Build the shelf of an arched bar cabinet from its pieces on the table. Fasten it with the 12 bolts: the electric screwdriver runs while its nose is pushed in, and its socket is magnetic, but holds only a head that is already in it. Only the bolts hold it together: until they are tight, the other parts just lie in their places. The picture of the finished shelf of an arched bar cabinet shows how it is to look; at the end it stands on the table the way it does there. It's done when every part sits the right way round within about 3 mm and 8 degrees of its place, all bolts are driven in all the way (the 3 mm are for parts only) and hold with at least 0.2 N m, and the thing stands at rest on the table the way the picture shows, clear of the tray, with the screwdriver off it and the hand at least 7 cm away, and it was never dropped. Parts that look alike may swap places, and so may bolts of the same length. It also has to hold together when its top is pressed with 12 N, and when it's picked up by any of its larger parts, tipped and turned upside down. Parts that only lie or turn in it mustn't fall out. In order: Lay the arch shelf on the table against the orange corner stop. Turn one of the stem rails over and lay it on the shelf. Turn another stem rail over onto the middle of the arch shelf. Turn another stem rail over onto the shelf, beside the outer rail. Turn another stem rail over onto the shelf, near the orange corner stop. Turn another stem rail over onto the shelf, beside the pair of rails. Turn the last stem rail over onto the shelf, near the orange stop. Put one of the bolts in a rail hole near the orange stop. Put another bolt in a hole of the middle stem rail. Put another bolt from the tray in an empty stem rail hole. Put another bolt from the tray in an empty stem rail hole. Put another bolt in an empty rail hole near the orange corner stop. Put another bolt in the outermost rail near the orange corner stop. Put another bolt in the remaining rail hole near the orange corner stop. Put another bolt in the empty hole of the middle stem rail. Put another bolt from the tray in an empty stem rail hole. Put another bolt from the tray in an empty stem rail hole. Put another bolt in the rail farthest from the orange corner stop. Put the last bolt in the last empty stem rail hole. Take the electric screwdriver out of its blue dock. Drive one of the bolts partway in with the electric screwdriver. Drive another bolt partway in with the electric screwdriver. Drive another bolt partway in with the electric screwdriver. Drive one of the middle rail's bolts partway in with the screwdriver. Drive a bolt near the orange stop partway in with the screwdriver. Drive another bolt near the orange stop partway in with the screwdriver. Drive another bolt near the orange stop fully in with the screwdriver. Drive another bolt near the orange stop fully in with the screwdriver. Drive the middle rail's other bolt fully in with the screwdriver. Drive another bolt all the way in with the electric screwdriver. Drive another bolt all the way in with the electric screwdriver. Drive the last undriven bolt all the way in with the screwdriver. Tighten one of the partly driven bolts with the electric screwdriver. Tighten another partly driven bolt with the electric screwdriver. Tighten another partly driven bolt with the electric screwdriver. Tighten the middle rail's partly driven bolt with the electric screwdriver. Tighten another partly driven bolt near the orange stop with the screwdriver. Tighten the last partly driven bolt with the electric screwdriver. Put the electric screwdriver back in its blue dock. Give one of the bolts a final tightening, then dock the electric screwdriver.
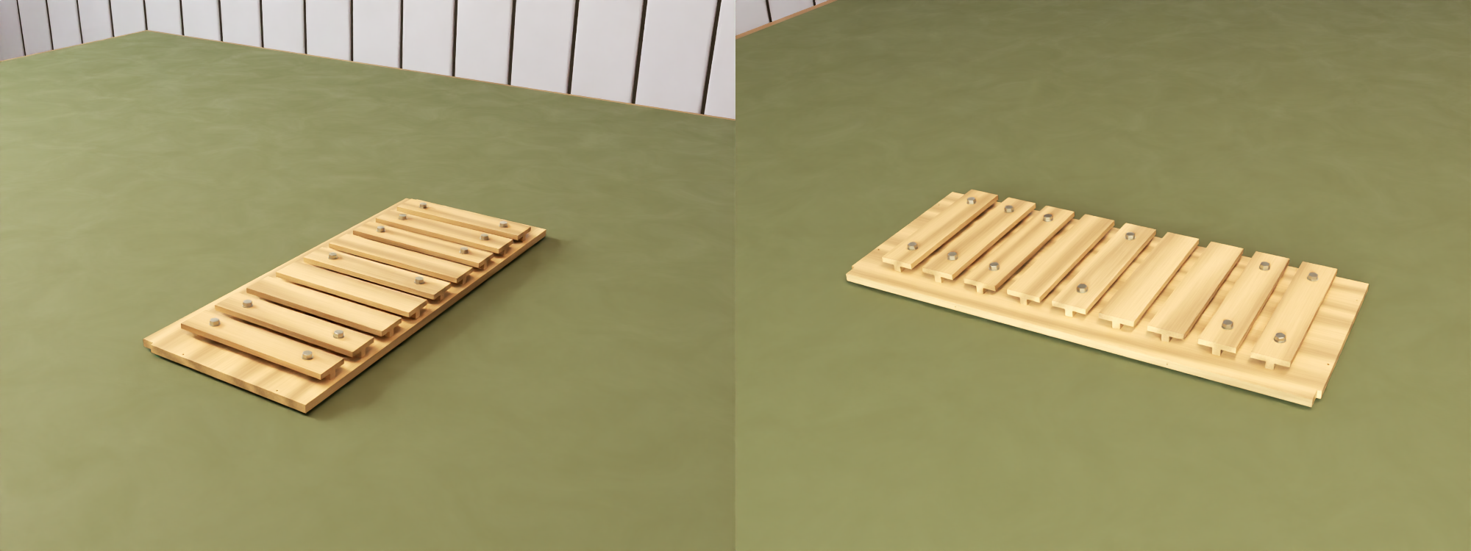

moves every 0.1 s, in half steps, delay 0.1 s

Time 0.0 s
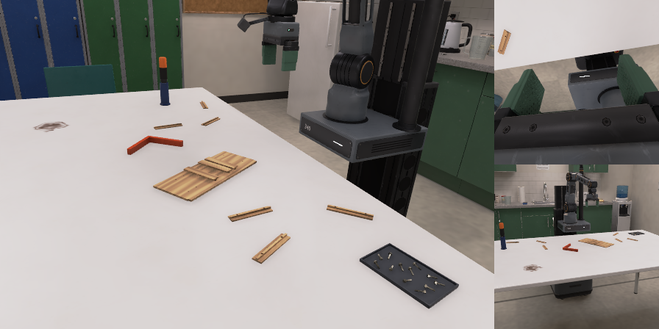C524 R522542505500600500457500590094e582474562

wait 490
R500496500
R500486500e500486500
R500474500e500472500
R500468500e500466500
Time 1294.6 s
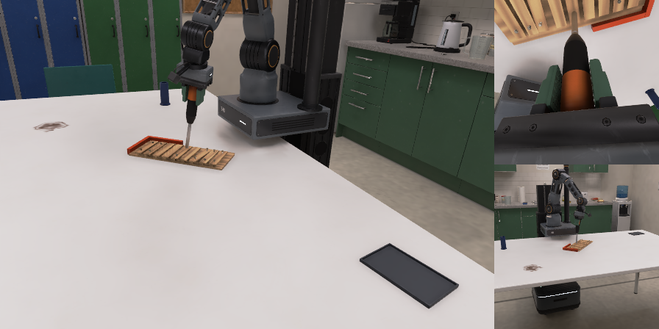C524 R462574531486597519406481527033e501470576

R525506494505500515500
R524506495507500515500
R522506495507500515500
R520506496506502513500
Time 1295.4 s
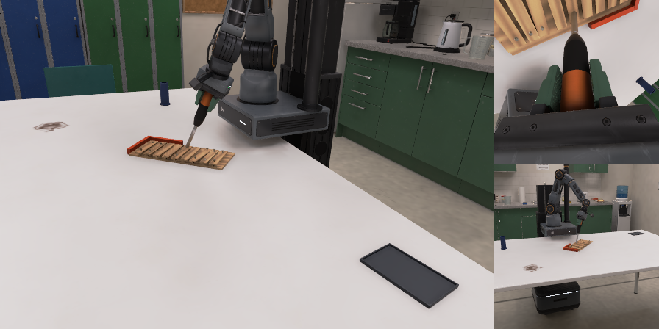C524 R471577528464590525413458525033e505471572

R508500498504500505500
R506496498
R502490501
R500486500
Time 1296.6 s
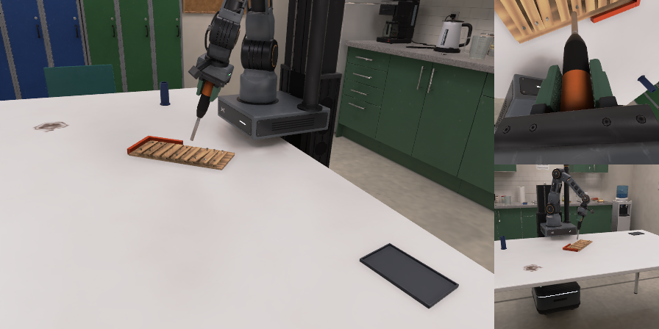C524 R471568528478595522407473527033e506469580

R491488497489500466500
R493492496491500469500
R495496497494500479500
R496498499496500487500
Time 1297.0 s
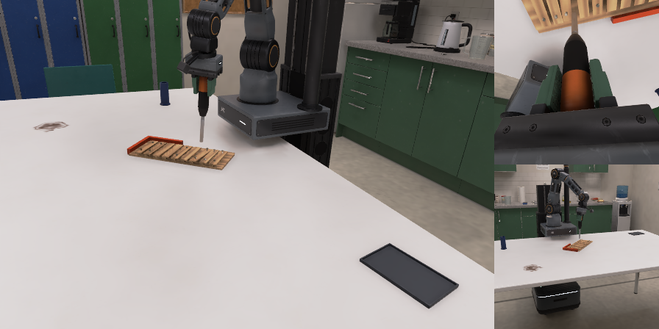C524 R469566527501599515404497528033e504469580

hold
R500498500499500498500
hold
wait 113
R501498502500498500500
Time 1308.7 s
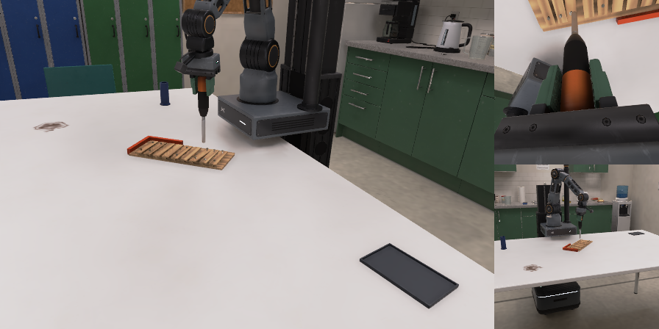C524 R469566527504599514404500528033e503469580

R504500501501492502500
R508502500503486503500
R510504499503482503500
R509504501503482503500
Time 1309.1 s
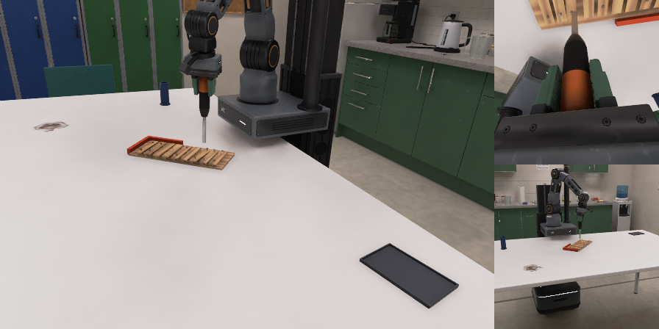C524 R471567527500599516402497518033e504469580

R509502501501484504500
R508502500501484504500
R508504498503482503500
R508504500502482501500
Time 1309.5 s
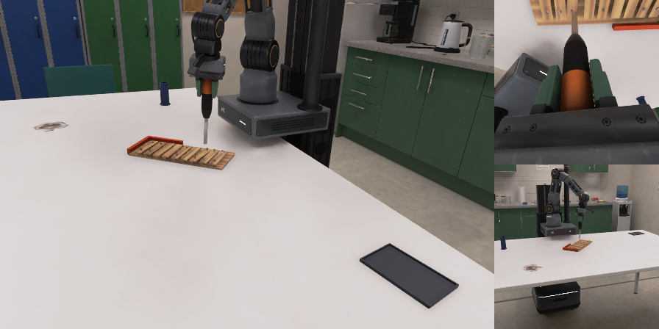C524 R473568527495598517400494506033e505469580

R508504500503484503500
R510502499501484504500
R510502499503484503500
R508504500503482503500
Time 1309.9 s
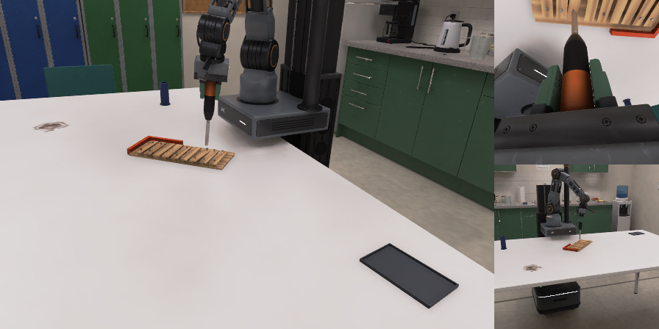C524 R475569527491598518401492493033e506469580

R508506498503480503500
R506504498503482503500
R504504501
R501504502
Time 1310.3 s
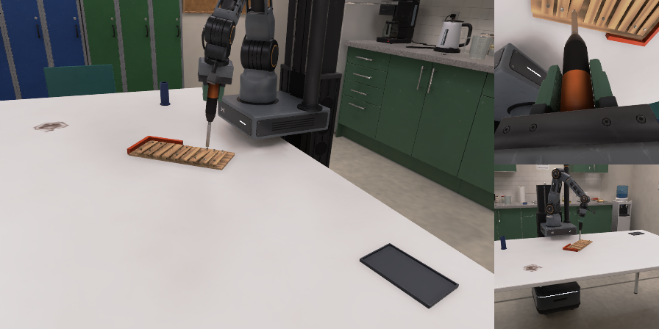C524 R476570526487597519402490481033e506469579

R500504500
hold
R500500500
hold
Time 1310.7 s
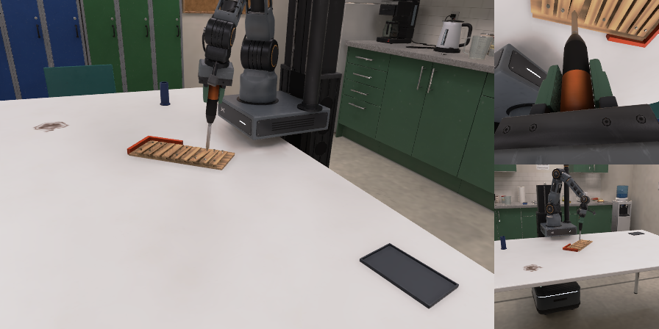C524 R476571526487597519402490481033e506469578

hold
R500500500
hold
R500500500
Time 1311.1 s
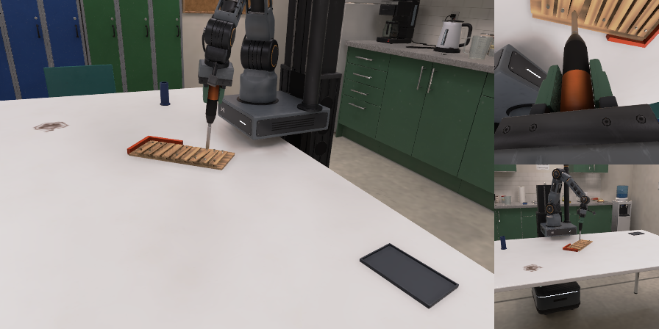C524 R476571526487597519402490481033e506469578

R500502500
hold
hold
hold
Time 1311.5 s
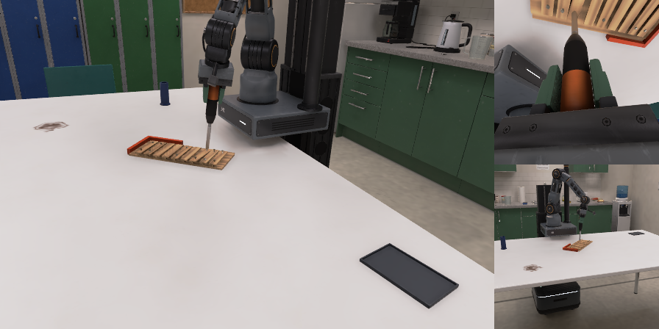C524 R476571526487597519402490481033e506469578

hold
hold
hold
hold
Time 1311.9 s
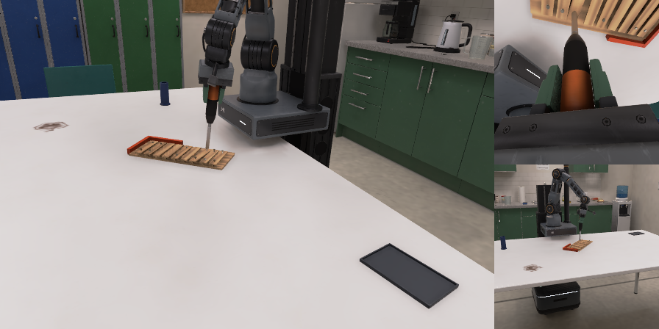C524 R476571526486597519402490481033e506469578

hold
hold
hold
hold
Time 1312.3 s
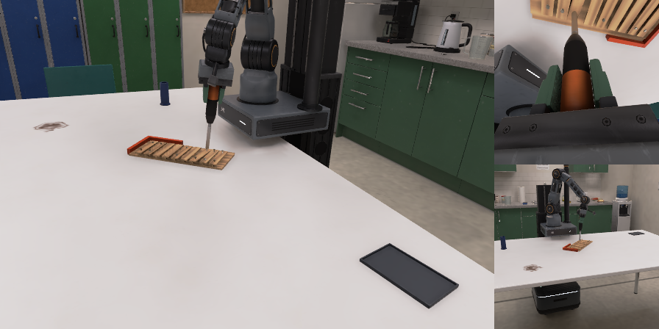C524 R476571526486597519402490481033e506469578

hold
hold
hold
hold
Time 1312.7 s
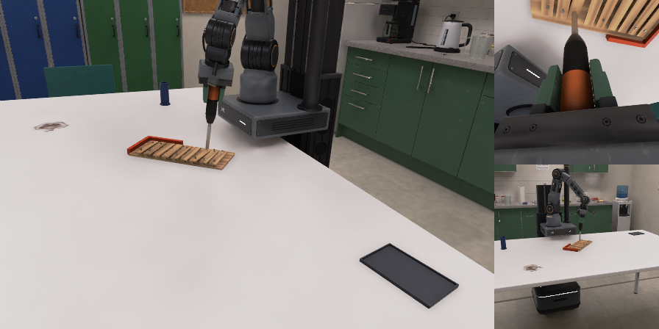C524 R476571526486597519402490481033e506469578

hold
hold
hold
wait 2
R497500503499500498500
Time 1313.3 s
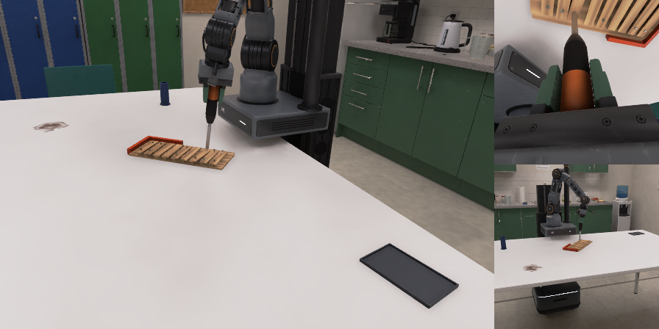C524 R476571526486597519402490481033e506469578

R493500504498500494500
R491500505498500494500
R490500503498500494500
R490500503498500494500
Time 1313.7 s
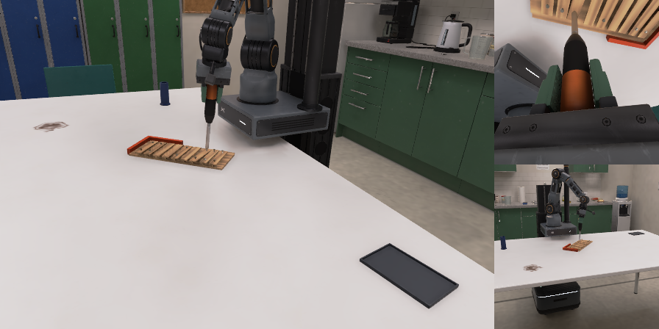C524 R474571527490598517402493481033e505469579

R489500505498500494500
R491500505498500494500
R491500505498500494500
R491500505498500494500
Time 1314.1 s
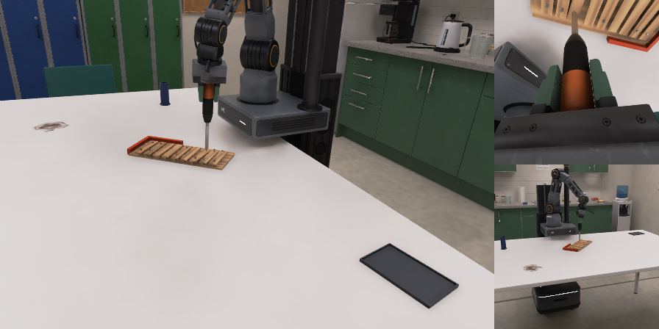C524 R472571528495599515402497481033e504469579

R490500503498500494500
R494500502
hold
R500500500
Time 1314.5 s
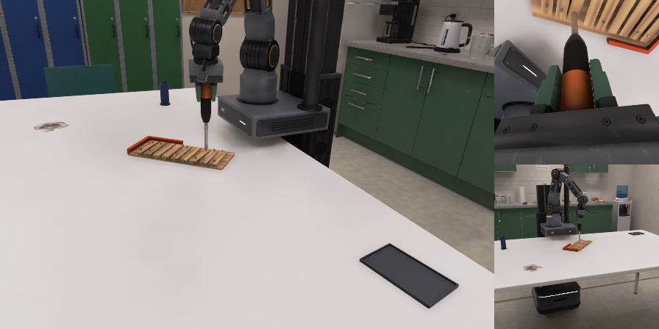C524 R471571528497599514402500481033e504469579

hold
R502500499
hold
R502502501
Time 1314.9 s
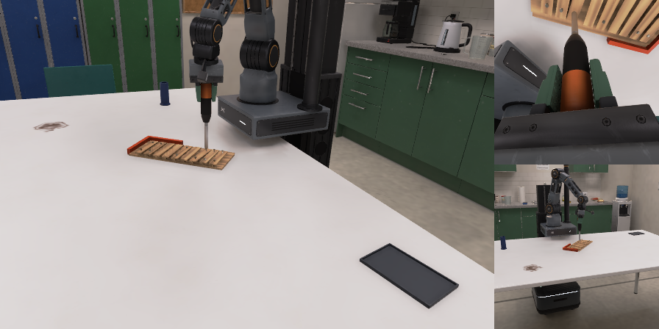C524 R471571528497599514402499481033e504469579

hold
R501502502
R499502502
hold
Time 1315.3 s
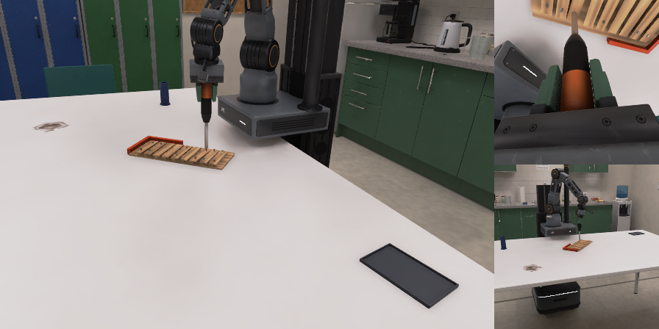C524 R471571528497599514402499481033e504469580

R498500501
R500502500
hold
hold
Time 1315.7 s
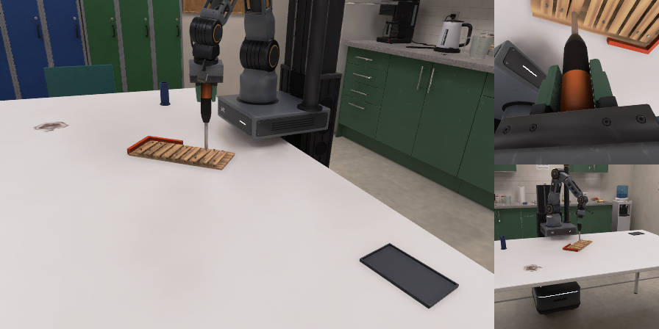C524 R471571528497599514402499481033e504469579

hold
hold
hold
hold
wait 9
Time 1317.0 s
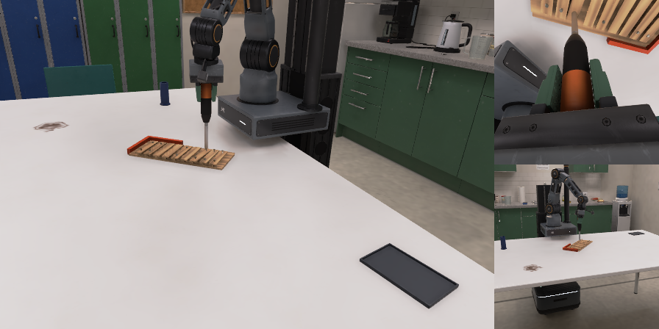C524 R471571528497599514402500481033e504469579

hold
hold
hold
hold
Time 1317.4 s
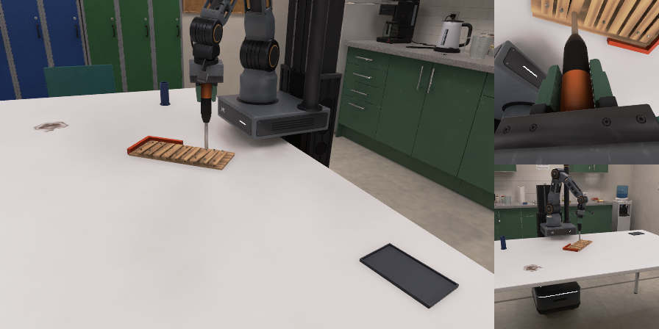C524 R471571528497599514402500481033e504469580

hold
R500498500
R501494502
R500490500
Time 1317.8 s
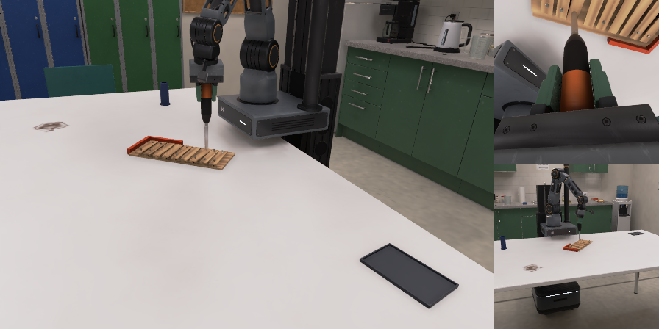C524 R471571528497599514402500481033e504469580

R500488500
R500486500
R500484500
R499482498500504500500
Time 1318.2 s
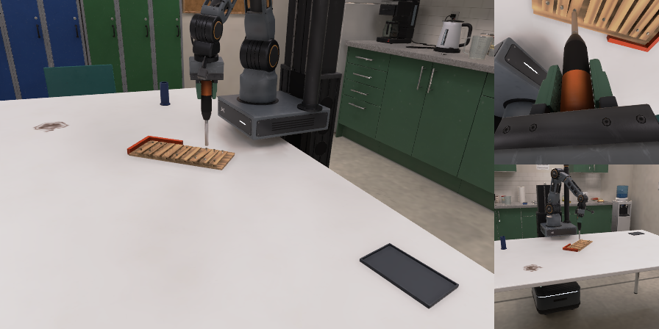C524 R471568528497599514402500481033e505468581

R498482499500510500500
R498486499500518500500
R496492499500526500500
R495498497500532500500
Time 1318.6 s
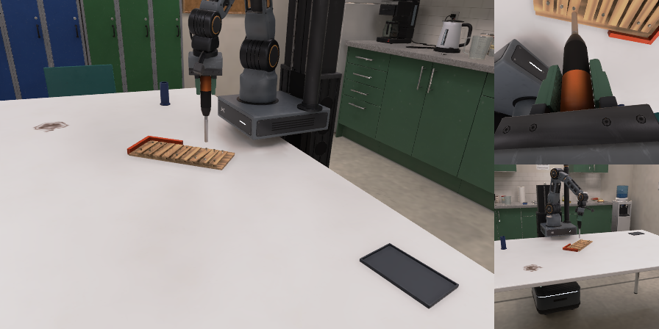C524 R471566528499599515400500494033e505468582

R494500495500536500500
R497498497500536500500
R498498499500532500500
R496498499500524500500
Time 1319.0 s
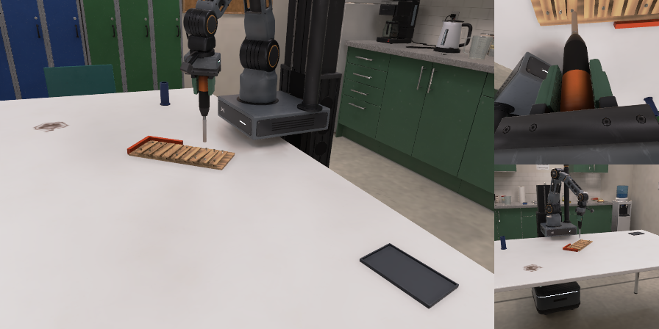C524 R470566527503599514402500520033e504469581

R496498499500516500500
R498498499500508500500
hold
hold
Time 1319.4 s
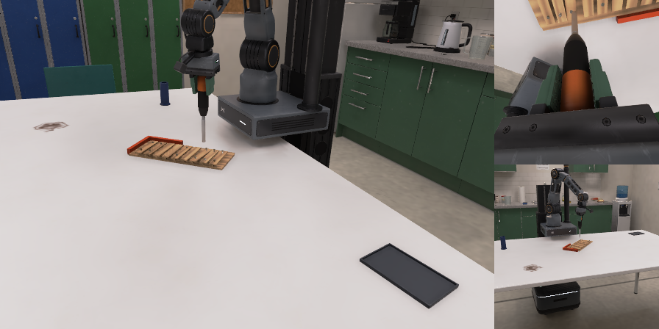C524 R469566527504599514404500528033e503469580

hold
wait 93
R501502498502492499500
R501504496506482498500
R500504494505476496500
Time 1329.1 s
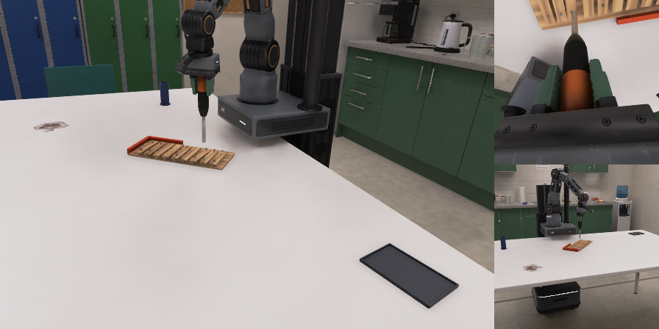C524 R469566527504599516402500521033e503469579

R500506494505474496500
R501506496505474496500
R500506494505474496500
R500506494505474496500
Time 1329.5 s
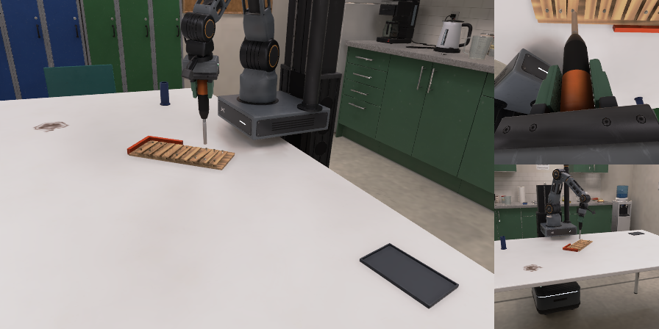C524 R469568525503598521400503502033e501470575

R500506494505474494500
R500504494503476495500
R498504494503476497500
R499506496503484497500
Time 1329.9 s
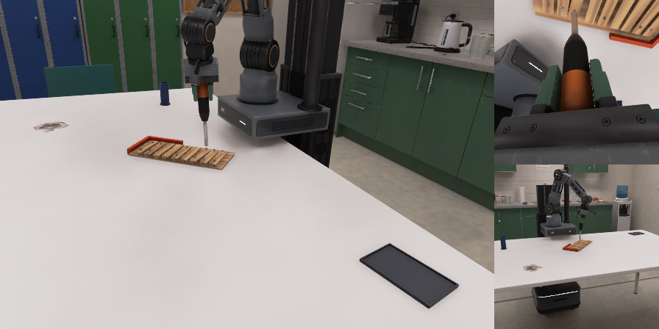C524 R469570524502597524402506483033e500471572

R499506498
R498504501500498500500
hold
R500500500
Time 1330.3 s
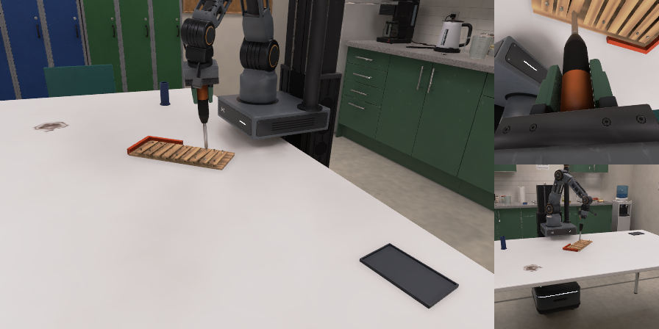C524 R469571524501597525402507480033e500472571

hold
R502500499
hold
R500502500
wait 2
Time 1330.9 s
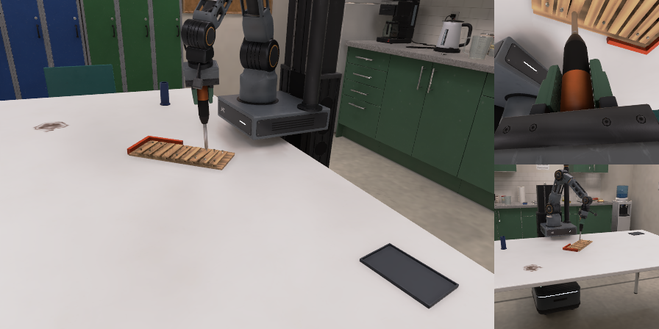C524 R469571524502597525402507480033e499472571

R501500502
hold
hold
hold
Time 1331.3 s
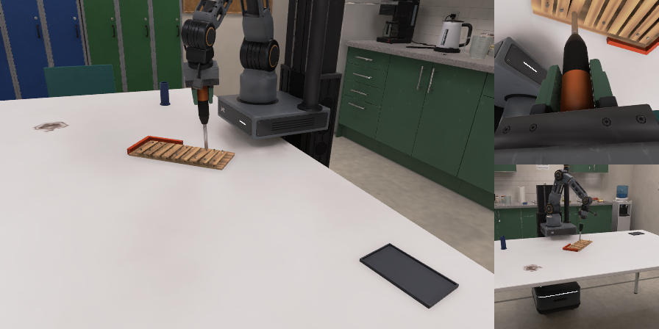C524 R469571524501597524402507480033e500472571

hold
hold
hold
hold
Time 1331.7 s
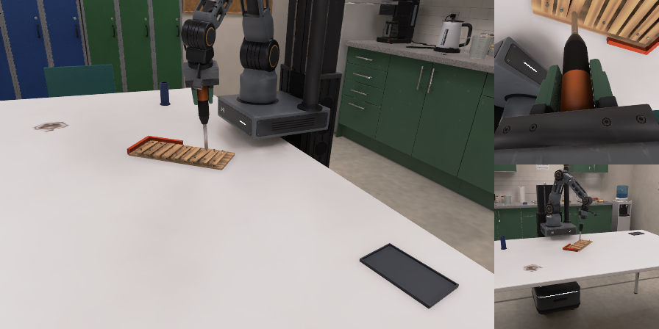C524 R469571524501597525402507480033e500472571

hold
hold
hold
hold
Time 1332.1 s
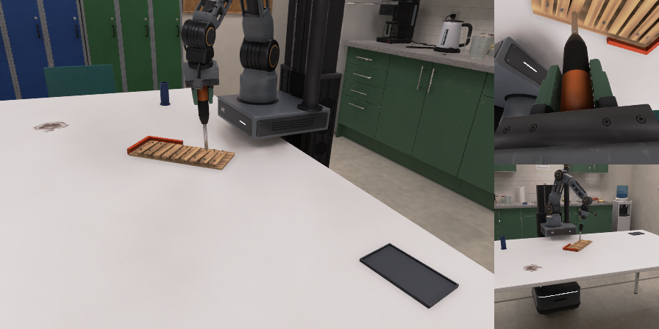C524 R469571524501597525402507480033e500472571

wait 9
R501500504498500501500
R502500508496500501500
R505500509494500502500
R505496509495500504500
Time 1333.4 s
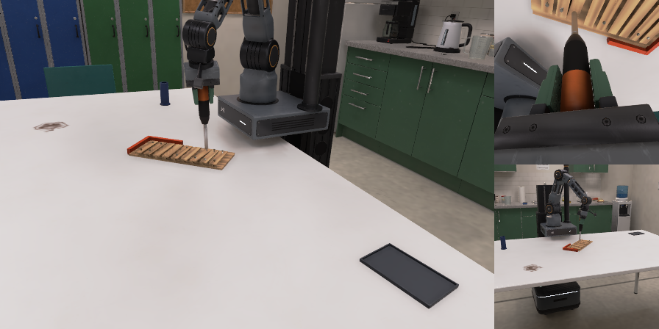C524 R470572525501598522402505480033e501471573

R505496509495500504500
R505498509494500502500
R505498509494500502500
R503498510496500501500
